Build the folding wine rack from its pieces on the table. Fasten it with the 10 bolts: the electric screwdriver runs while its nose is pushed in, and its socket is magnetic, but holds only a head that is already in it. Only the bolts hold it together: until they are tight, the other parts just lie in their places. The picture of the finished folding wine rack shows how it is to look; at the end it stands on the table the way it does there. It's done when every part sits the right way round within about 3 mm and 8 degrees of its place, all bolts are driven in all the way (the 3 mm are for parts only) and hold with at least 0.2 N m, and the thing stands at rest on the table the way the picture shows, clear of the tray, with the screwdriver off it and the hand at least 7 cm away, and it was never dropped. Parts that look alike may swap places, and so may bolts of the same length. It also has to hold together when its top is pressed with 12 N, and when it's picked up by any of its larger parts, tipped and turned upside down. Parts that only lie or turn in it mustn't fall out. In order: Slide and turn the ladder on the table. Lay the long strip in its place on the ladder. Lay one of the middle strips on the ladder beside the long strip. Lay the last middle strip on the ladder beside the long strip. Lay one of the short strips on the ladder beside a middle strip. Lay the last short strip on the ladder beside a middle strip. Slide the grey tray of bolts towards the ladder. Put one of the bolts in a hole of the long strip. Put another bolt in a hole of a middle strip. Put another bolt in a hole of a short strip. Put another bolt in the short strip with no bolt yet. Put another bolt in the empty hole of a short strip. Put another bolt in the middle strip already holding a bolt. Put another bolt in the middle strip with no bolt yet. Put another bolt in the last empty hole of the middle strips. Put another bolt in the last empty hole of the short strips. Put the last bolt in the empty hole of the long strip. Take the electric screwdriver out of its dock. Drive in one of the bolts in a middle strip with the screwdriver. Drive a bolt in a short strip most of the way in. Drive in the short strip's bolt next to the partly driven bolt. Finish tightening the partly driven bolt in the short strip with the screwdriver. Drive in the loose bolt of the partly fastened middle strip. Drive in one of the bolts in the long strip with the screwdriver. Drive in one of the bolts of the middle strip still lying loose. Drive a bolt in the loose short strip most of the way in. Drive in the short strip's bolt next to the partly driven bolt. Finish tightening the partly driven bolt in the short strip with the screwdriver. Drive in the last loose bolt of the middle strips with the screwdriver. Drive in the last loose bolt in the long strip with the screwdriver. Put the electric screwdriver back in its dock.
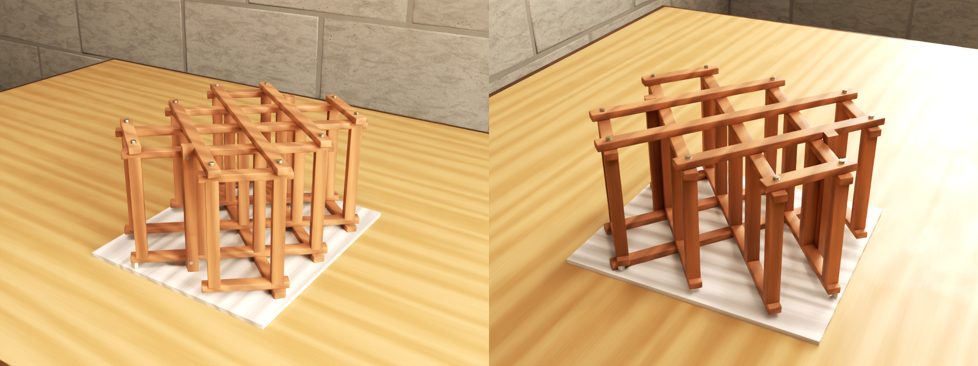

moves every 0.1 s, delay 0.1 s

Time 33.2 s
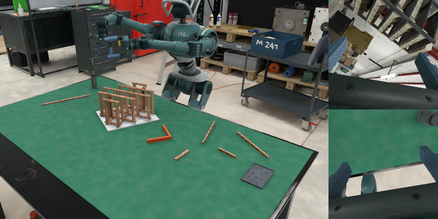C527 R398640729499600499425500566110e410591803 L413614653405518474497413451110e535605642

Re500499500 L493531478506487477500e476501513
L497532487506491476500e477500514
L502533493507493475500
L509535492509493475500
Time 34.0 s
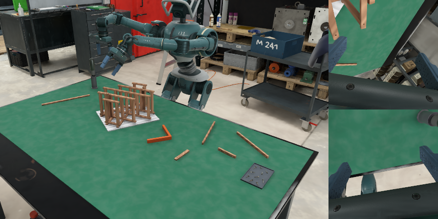C527 R398640729499600499425500566110e410591803 L418641640449578464462442428110e520603651

L526512494510492482500e492491510
L523506498510494484500e492490510
L521502501511495486500
L518499503511496488500e493493508
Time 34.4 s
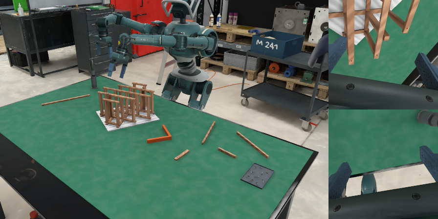C527 R398640729499600499425500566110e410591803 L430646637477594473458466416110e517598655

L516498505510497490500
L513495506509498492500e496493507
L511495506508499494500
L509493505507499495500
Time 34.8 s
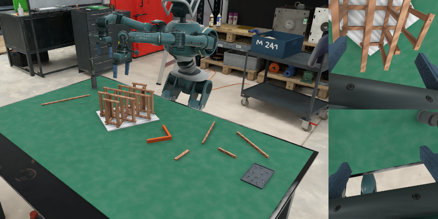C527 R398640729499600499425500566110e410591803 L437645639493599488458486410110e515596658

L507494505506499496500e496496506
L506495504505499497500
L504495504504500498500
L503497503503500498500
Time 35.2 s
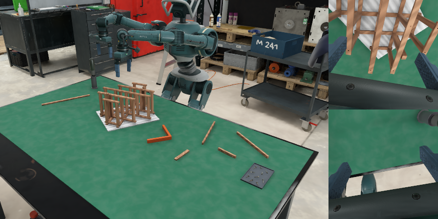C527 R398640729499600499425500566110e410591803 L441642642499600499459498409110e514594660

L502499501502500499500
hold
L500500500
hold
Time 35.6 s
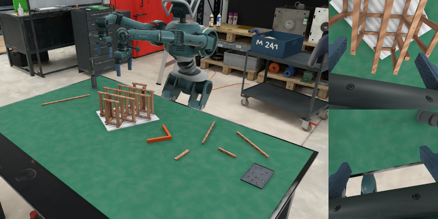C527 R398640729499600499425500566110e410591803 L441641642500600501459501409110e513594660

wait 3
L500500500500500500495
L500504500
L500510501500500500485e501501498
L500518500
L500524499500500500476
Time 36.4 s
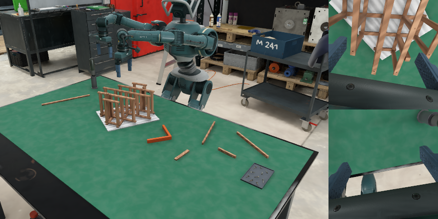C527 R398640729499600499425500566110e410591803 L441644643500600501459501409104e514595659

L500528500
L500528500500500500490
L500524500
L500518500
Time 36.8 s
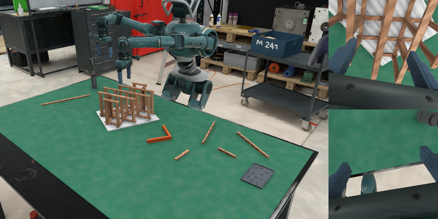C527 R398640729499600499425500566110e410591803 L441655643500600501459501409080e514600657

L500510500
hold
hold
hold
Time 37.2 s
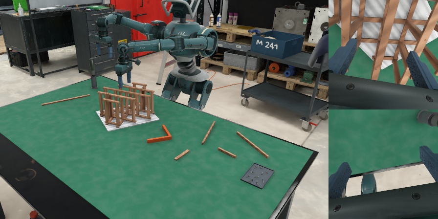C527 R398640729499600499425500566110e410591803 L441660643500600501459501409080e514603657

hold
L500500500
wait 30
L500500500500500500496
L500502500
L501504499500500500486
L501506499
L501508498500500500486
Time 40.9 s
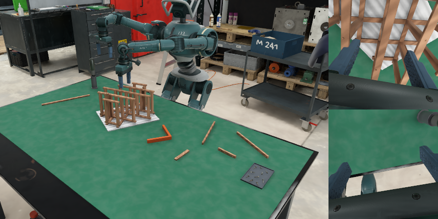C527 R398640729499600499425500566110e410591803 L441661642500600501459501409067e515603656

L501509498e501500499
L501509498500500500486
L502508499
L502510499500499500492
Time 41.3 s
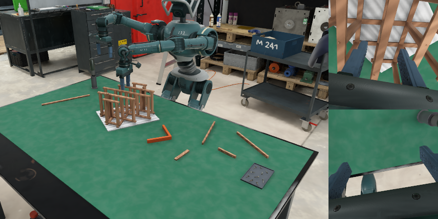C527 R398640729499600499425500566110e410590803 L442664642500600501459501409044e515604656

L501511499
L500512500500500500495
L500511500
L500510500
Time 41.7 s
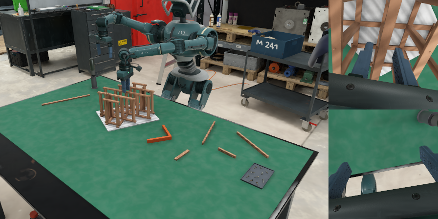C527 R398640729499600499425500566110e410590803 L442669641500600501459501409031e515606655

L500507500
L500504500
L500502500
L500501500500500500503
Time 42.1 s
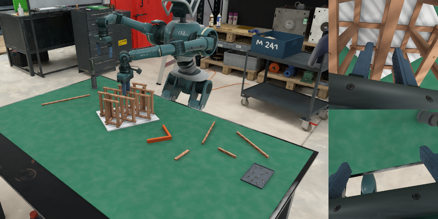C527 R398640729499600499425500566110e410590803 L442673641500600501459501409031e515608655

hold
L500500500500500500466
hold
hold
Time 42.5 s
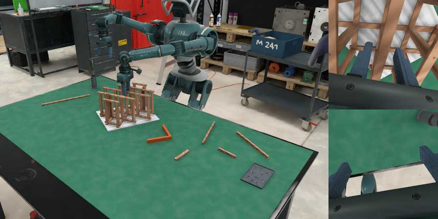C527 R398640729499600499425500566110e410590803 L442673641500600501459501409028e515608655

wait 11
L499499500
L499498500
L500497500500501500500
L500495501500502500500
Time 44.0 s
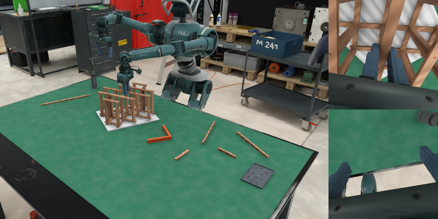C527 R398640729499600499425500566110e410590803 L442673642500600501459501409014e515608655

L502493503500504500500
L504492505500506500500
L505493506500507501500
L506492507500509501500
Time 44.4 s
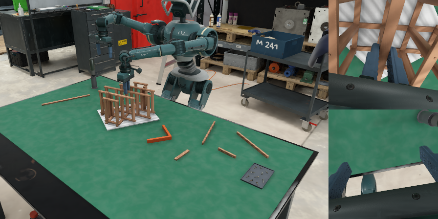C527 R397640729499600499425500566110e410590803 L443672643501600501454501411014e516607654

L508494509500511500500
L509496510500511500500
L509497510500511500500e508494494
L509496509500512500500
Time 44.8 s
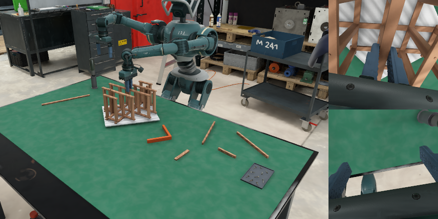C527 R397640729499600499425500566110e410590803 L447671646500600501440501420014e520605651

L508497510500512500500
L508497510500511500500
L509497510500511500500
L509498510501512500500e507495495
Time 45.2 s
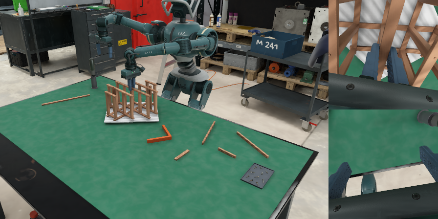C527 R397640729499600499425500566110e410591803 L451670651501600500425501434014e525603648

L508498510501512500500
L509498510500511500500
L509497510500511500500
L509496510500512500500
